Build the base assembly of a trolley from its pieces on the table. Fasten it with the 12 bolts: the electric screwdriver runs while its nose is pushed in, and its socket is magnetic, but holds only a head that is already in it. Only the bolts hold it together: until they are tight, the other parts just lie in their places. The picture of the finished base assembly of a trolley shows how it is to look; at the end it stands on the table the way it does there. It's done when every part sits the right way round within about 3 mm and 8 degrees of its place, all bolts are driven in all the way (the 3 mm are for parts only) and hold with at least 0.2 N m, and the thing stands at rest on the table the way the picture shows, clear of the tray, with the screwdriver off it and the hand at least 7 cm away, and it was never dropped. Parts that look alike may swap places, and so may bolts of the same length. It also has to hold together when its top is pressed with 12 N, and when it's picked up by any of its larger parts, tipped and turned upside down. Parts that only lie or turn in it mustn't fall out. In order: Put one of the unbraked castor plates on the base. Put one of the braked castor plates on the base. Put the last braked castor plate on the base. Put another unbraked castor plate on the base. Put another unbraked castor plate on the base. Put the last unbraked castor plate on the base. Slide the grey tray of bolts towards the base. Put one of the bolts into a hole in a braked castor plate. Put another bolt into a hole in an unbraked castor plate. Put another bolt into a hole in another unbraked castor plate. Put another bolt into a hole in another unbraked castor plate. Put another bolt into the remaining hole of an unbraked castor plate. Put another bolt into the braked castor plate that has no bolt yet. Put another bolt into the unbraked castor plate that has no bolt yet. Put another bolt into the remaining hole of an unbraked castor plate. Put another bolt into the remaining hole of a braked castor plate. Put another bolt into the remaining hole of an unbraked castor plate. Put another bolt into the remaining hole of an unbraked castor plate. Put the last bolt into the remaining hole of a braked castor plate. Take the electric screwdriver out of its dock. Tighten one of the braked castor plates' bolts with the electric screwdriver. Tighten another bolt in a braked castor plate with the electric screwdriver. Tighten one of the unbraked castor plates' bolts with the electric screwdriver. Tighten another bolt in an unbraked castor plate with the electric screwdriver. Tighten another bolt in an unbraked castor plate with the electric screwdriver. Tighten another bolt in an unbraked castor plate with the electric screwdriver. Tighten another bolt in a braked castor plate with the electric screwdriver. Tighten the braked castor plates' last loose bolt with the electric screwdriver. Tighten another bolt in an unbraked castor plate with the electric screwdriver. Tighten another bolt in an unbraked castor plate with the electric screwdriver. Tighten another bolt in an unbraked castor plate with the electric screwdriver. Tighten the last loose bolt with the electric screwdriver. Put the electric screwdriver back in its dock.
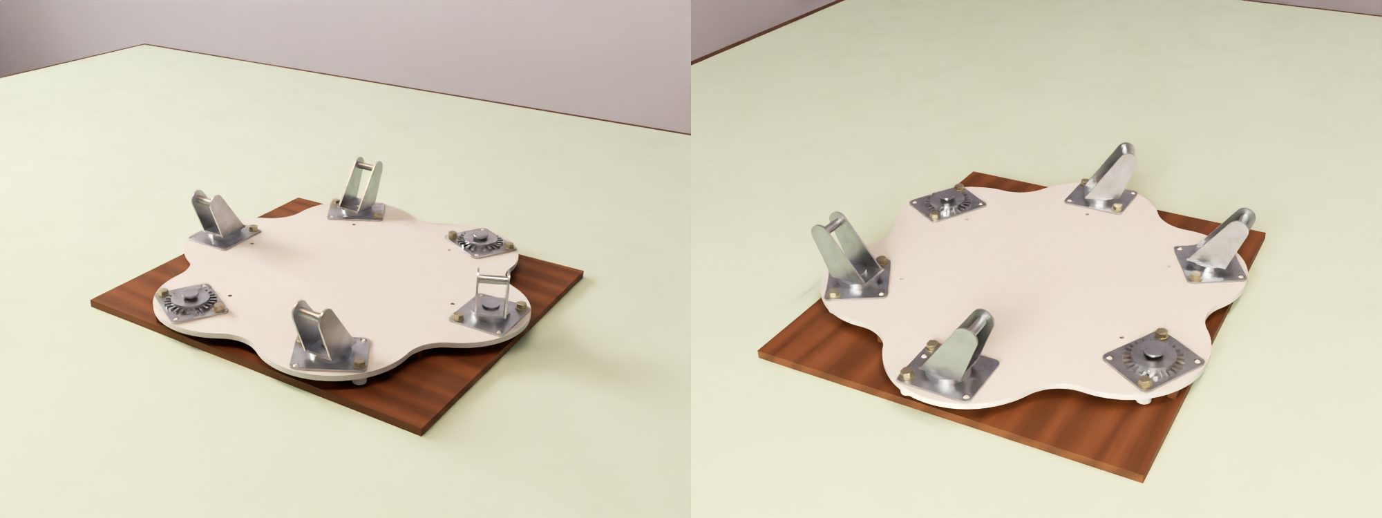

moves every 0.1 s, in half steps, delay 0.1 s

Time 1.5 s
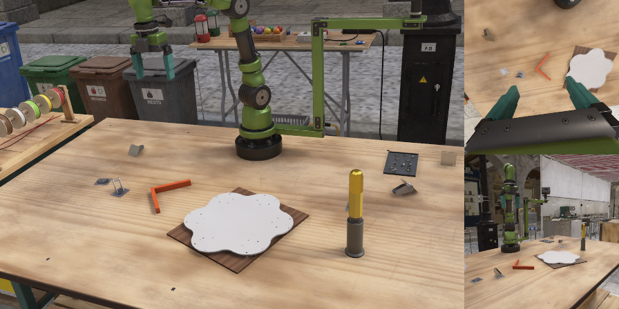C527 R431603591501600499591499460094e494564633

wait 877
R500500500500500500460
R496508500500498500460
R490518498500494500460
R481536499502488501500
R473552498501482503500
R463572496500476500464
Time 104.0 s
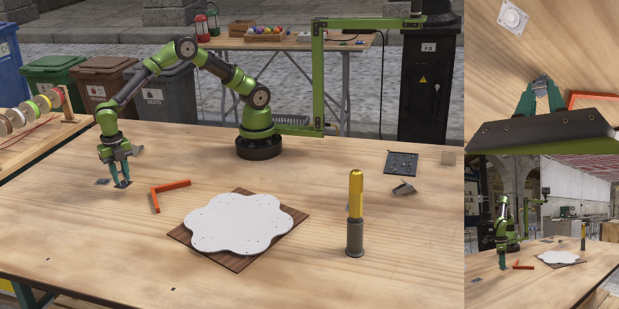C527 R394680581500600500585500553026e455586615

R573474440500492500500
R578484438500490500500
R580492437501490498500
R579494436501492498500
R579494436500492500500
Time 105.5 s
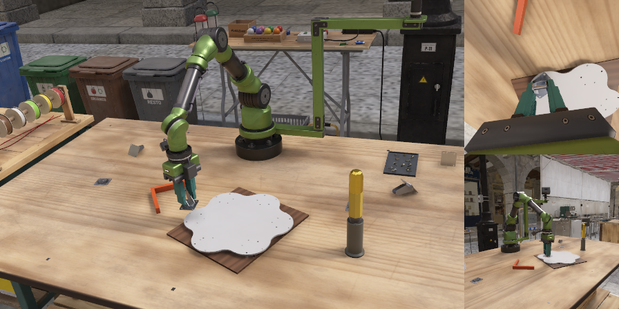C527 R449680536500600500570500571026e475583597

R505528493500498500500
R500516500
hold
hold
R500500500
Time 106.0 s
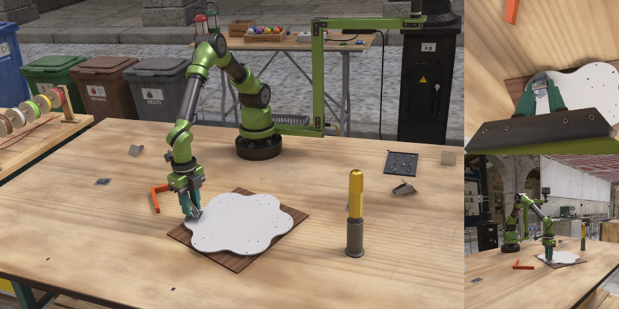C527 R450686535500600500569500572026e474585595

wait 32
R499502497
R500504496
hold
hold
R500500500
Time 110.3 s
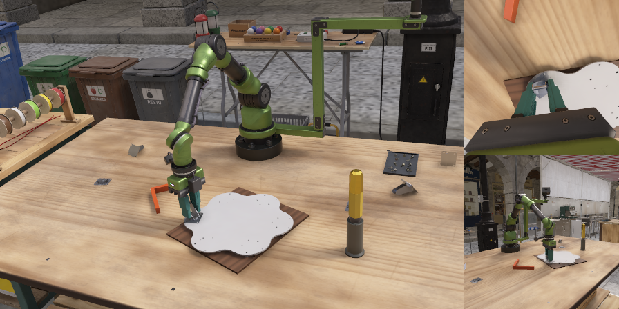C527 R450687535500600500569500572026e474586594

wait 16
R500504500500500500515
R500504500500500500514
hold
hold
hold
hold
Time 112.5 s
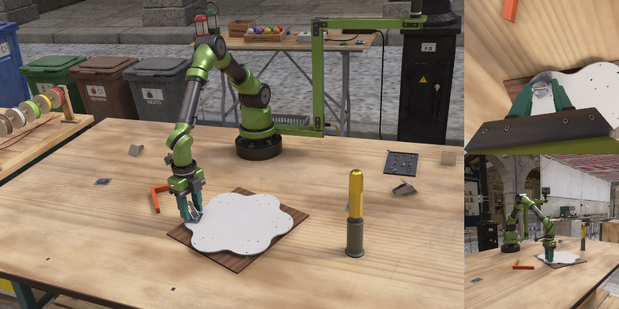C527 R450688535500600500569500572040e474586594

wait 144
R500496500
R500490500
R500478500
R500464500
R491452505500504500524
R480444518500508500500
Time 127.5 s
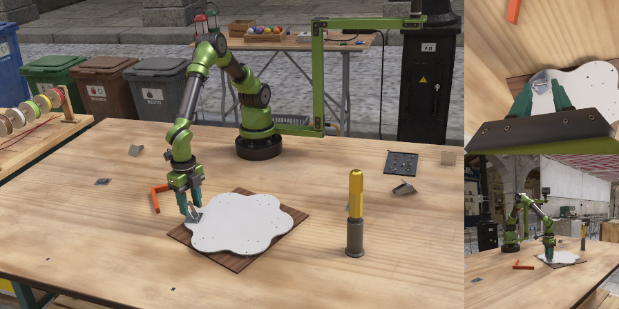C527 R450682535500600500570500572040e475583597

R463448533500514500500
R448460546500518500500
R433476555502522501500
R423490564502524501500
R421500570500524500500
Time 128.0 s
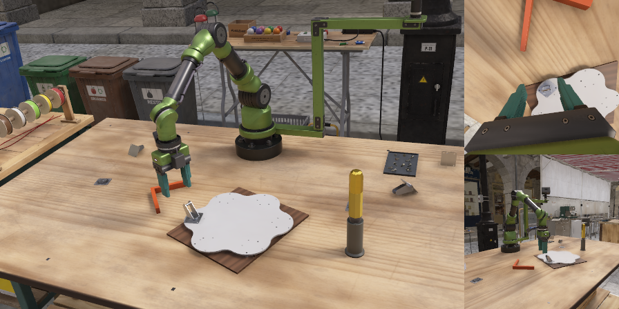C527 R437671546499600500580500560064e473578605

R420502574500524500500
R420502574500524500500
R420504572500524500500
R419504569500524500500
R417504569500524500500
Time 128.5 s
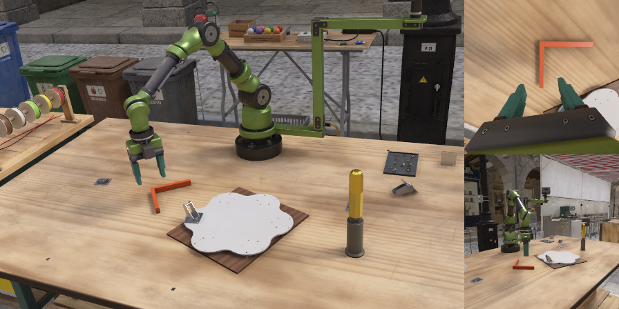C527 R415672565500600500591500541064e466579612

R417502569500524500500
R419502569500524500500
R419502569500524500500
R419502569500526500500
R419502569500526500500
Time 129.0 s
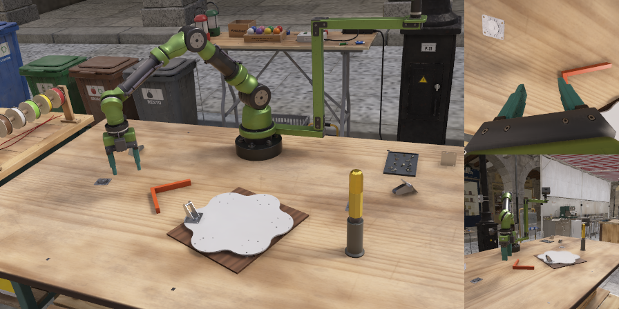C527 R393672584500600500598500519064e456584616

R419508569501524503500
R426518563501524503500
R435530556500524500500
R448544546500524500500
R459558538499522502500
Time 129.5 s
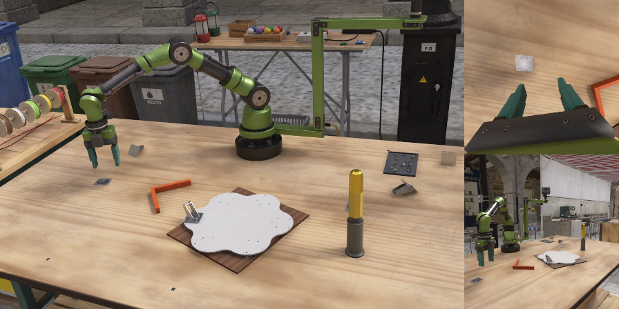C527 R374677601501600500600499496064e444596620

R471562530499518502500
R479558522500514500500
R486544514500510500500
R491528507499506502500
R497514503
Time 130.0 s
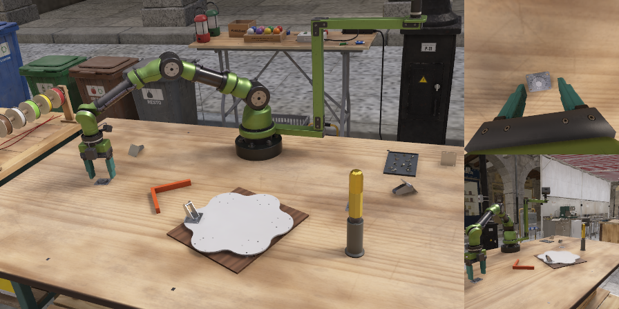C527 R368691607500600500598500482064e438604621

R500506500
hold
hold
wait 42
R500504500
R498506499
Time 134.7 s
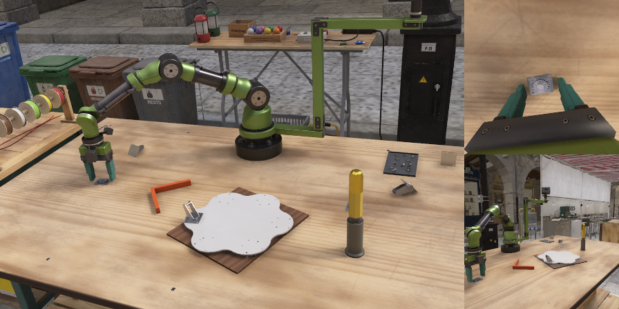C527 R367693607500600500598500482064e438604621

R498510499
R498512499
R500510500
R500506500
hold
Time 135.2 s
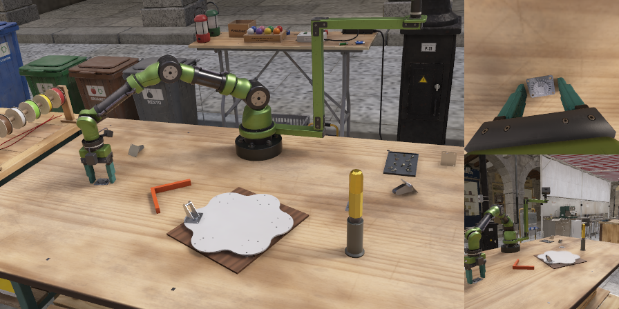C527 R367695607500600500598500482064e437606621

R500502500500500500474
hold
hold
hold
hold
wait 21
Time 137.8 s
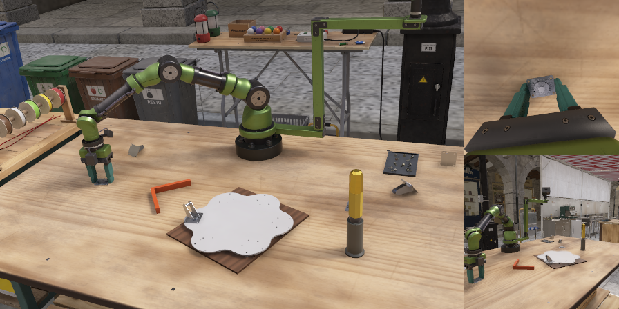C527 R367695607500600500598500482050e437606621

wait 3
R501500498
R503494499
R508482497
R514468492500498500500
R527454487500494500500
R541446482500492500500
R557448475501492498500
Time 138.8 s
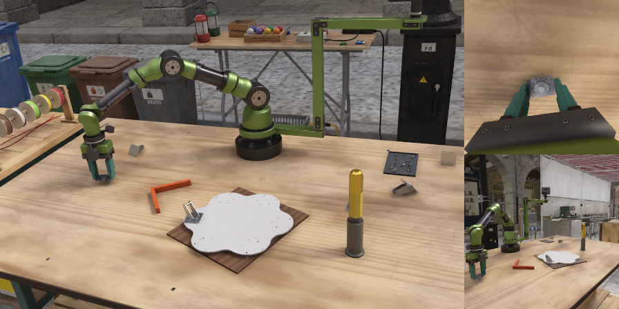C527 R372687605499600499599500485050e443597621

R571458467501490498500
R581470463500490500500
R587482459500490500500
R590490456501490498500
R593494455501488498500
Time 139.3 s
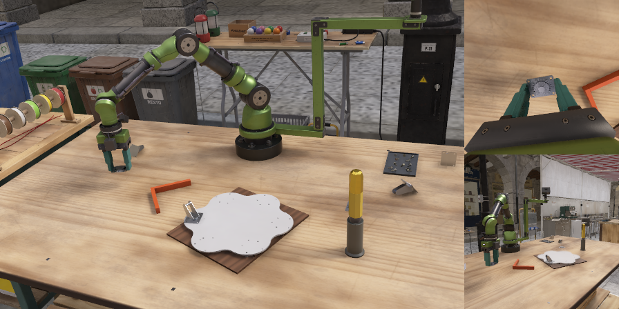C527 R392679595499600500600501493050e458582619

R595494455501488498500
R594494457501490498500
R592494457500490500500
R593494455500490500500
R595496455501490498500
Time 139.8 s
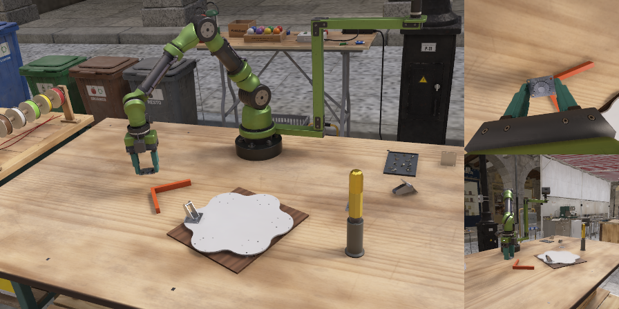C527 R417677583499600500600501503050e472574617

R594498457501488498500
R594498457500488500500
R591496454500490500500
R591494454501490498500
R591492454499490497500
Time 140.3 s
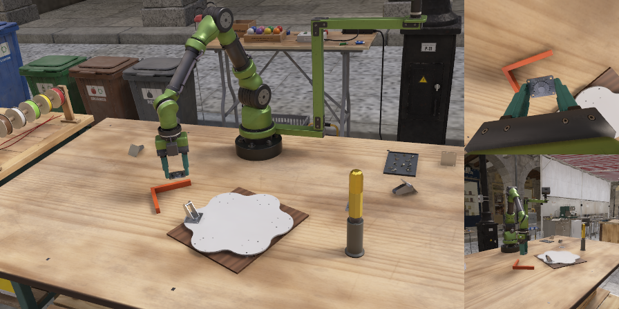C527 R442677571500600500599500513050e483570617

R592496457498490499500
R590500456500488500500
R580512460500488500500
R569524467500490500500
R553538475501492498500
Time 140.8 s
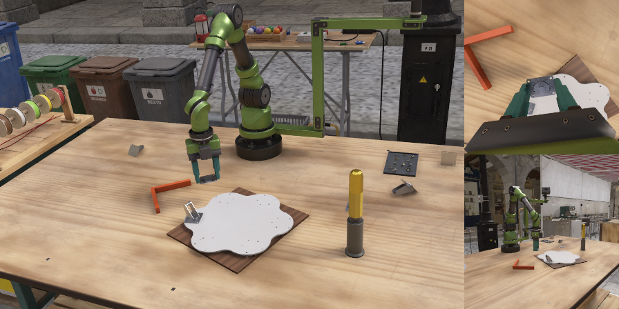C527 R465678560500600500597500523050e489569613

R537548482501494498500
R521546489498496499500
R510536495
R504522500
R502512501
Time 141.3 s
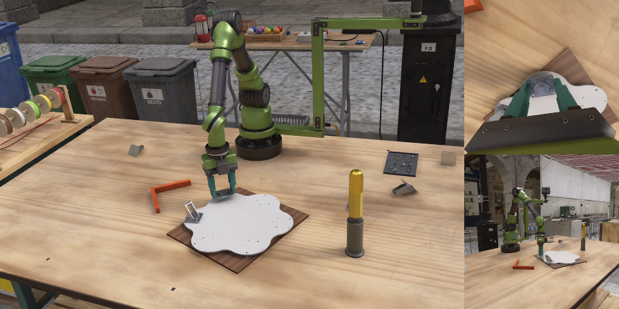C527 R473688557500600500596500527050e487573606

hold
hold
R500500500
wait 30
R501502498
hold
hold
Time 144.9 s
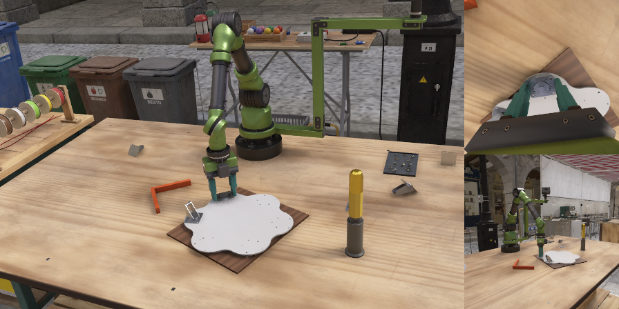C527 R473690557500600500596500527050e487573606

R500502500
R502504501
R502504501
R500504500
hold
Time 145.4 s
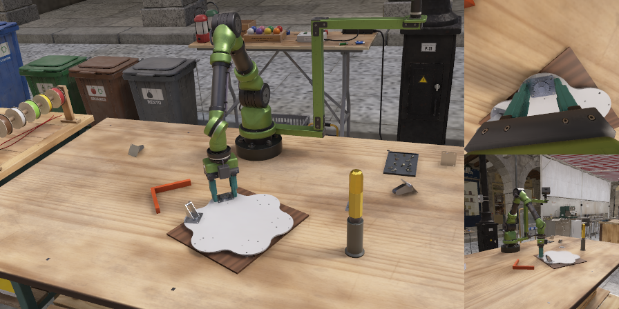C527 R473691557500600500596500527050e487574605

R500502500
hold
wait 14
R500502500500498500514
R500502500500498500510
hold
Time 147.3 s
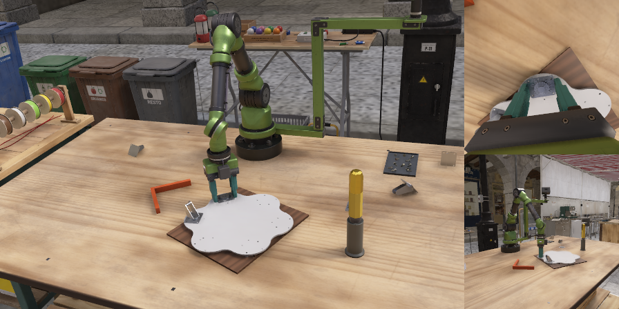C527 R473691557500600500596500528054e487574605

hold
hold
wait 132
R500500500
R500496500
R500486500
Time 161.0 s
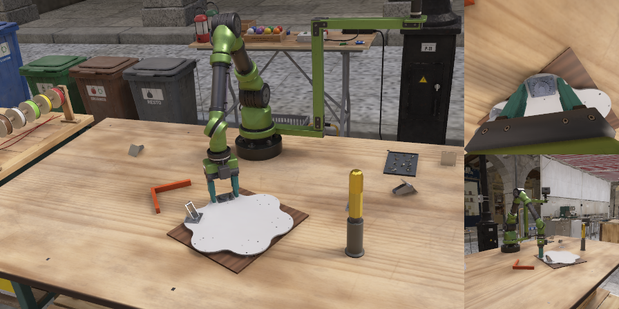C527 R473691557500600500596500528060e487574605

R500472500
R502458501498502499500
R505444498498504499500
R521438495500506500500
R540442492502508501496
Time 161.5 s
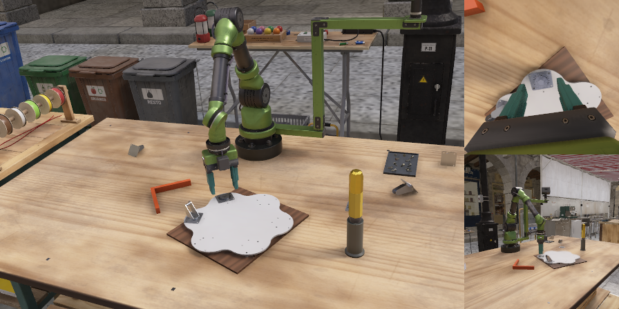C527 R474680556500600499597500526060e491569613

R558458488500512500500
R575478484500516500500
R588494483500516500500
R595500481500516500500
R598500480501518498500
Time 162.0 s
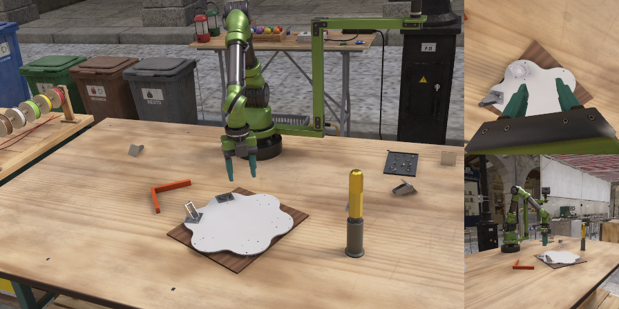C527 R493673553500600499599500514056e498568614

R599500478501518498500
R599500478500518500500
R597500478500518500500
R599500477499518497500
R599500477499518497500
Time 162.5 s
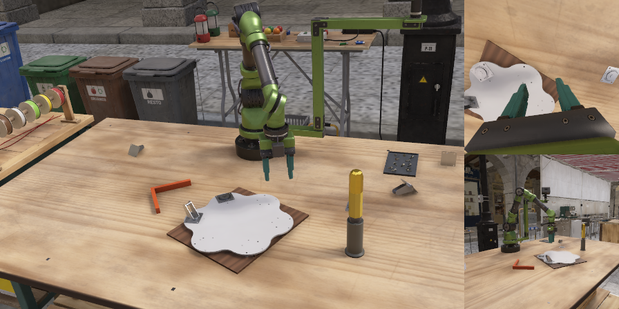C527 R519672547500600500600500497056e505570607

R599500477500518500500
R599502478500518500500
R597506478500518500500
R594510479498518499500
R585520482498516499500
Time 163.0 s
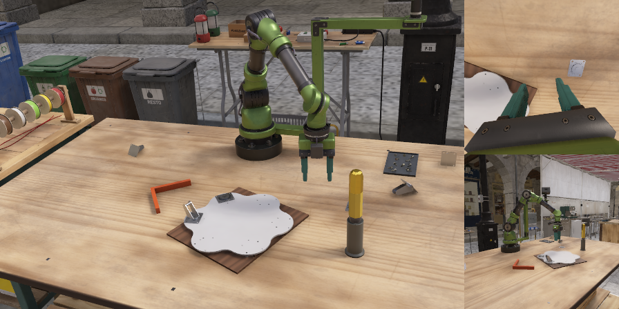C527 R546673541499600501598501480056e515576598

R573532483499516497500
R559548487501518498500
R547560488500516500500
R535560492498512499500
R526552495499510497500
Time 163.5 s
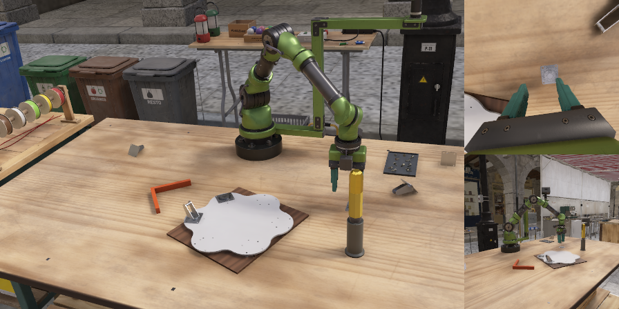C527 R563685537499600501594501466056e525586589

R516538498
R507524498500504500500
R503512499
hold
hold
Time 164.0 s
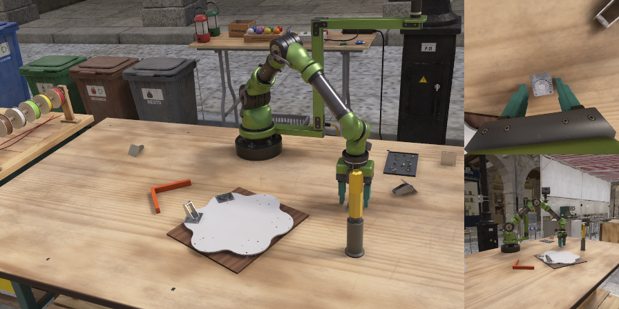C527 R566692536500600500592500461056e528589587

hold
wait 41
R498504499
R498508499
R498512499
R501512498
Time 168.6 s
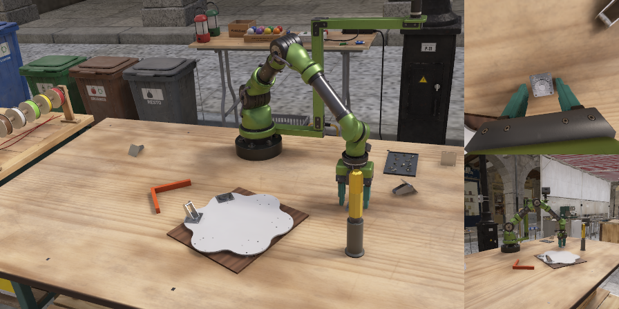C527 R565694536500600500592500462056e528590586

R501510498
hold
hold
R500500500500500500474
hold
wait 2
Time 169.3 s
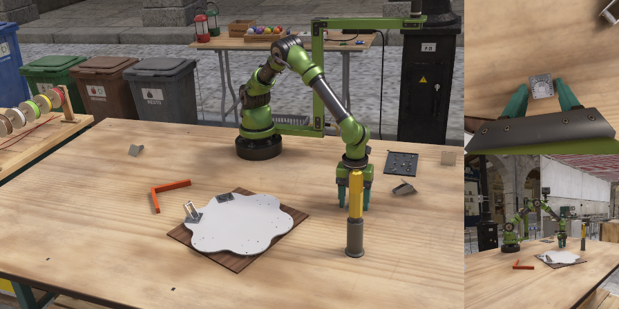C527 R565695536500600500592500462056e528591586

hold
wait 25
R500498500
R498494499
R495482496500502500500
R488470493500506500500
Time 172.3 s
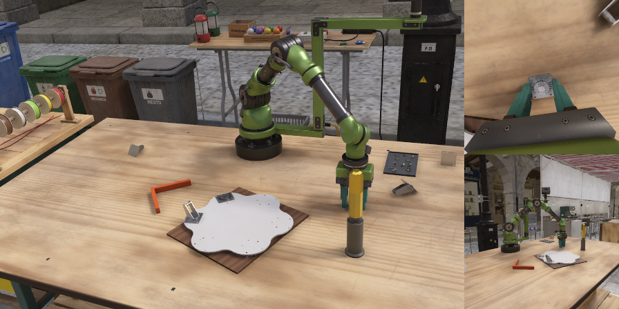C527 R565694536500600500592500462043e528590586

R477458487500512500500
R463450479500516500500
R448448469500522500500
R434454461500526500500
R420466458500528500500
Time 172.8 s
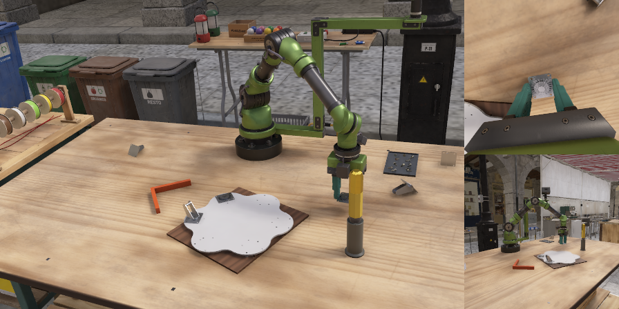C527 R556682530500600500586500448043e521585589

R414480456500528500500
R409490452500528500500
R408492451500526500500
R406492448500526500500
R408492449500528500500
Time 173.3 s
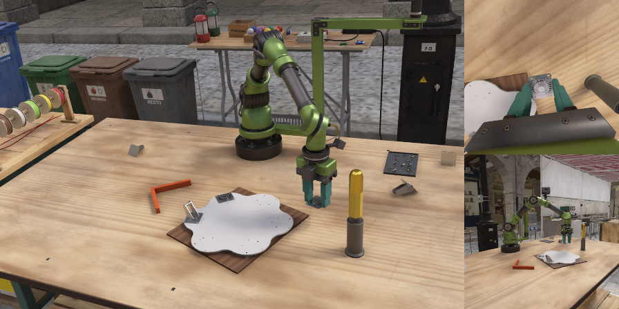C527 R532677518501600500570500429043e513587585

R406492448500528500500
R406492448500528500500
R408496449499528502500
R410500450499528502500
R417510455500526500500
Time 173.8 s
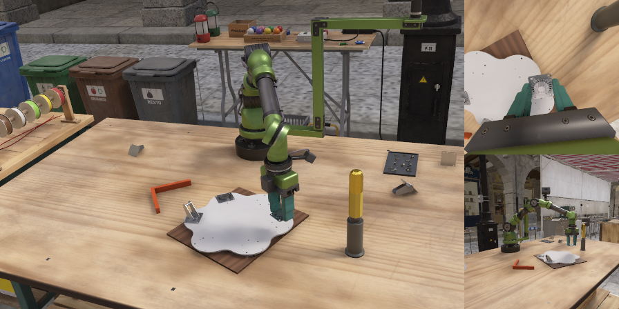C527 R507676504501600500549500413043e504595577

R428524459500526500500
R444536467498522499500
R460546476497518501500
R477544487499512502500
R491538494500506500500
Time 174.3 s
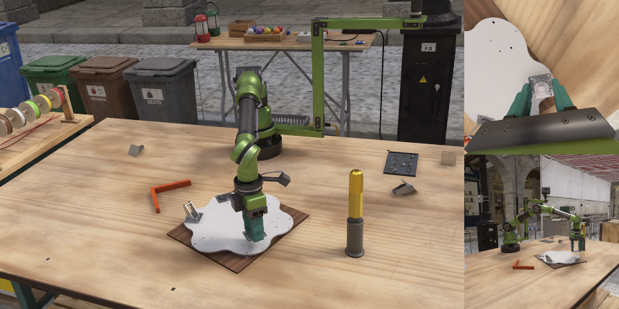C527 R492684495500600500531500405043e499607570

R499526497
R500514500500502500500
R500506500
hold
hold
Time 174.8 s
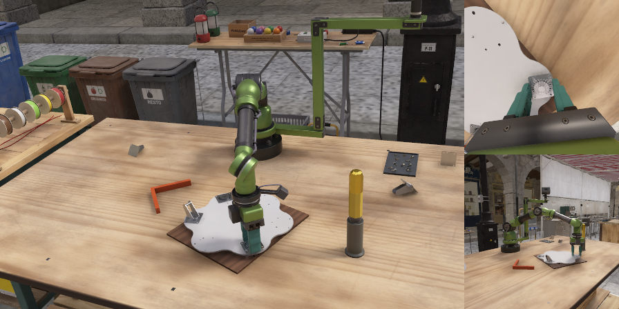C527 R491689495501600500528500404043e499609569

hold
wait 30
R500502500
R500504500
R500504500
R500504500
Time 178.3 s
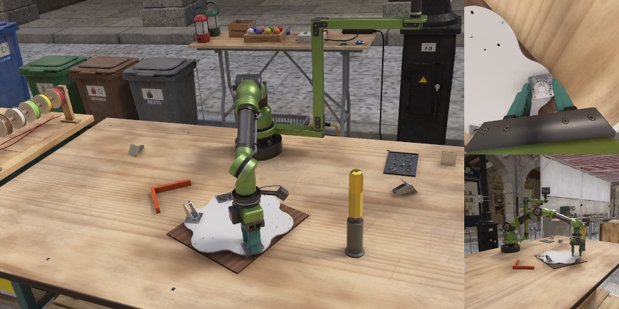C527 R491690495501600500528500404043e499610569

R502504501
hold
R500500500
R500500500
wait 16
R500500500500500500515
R500500500500500500510
hold
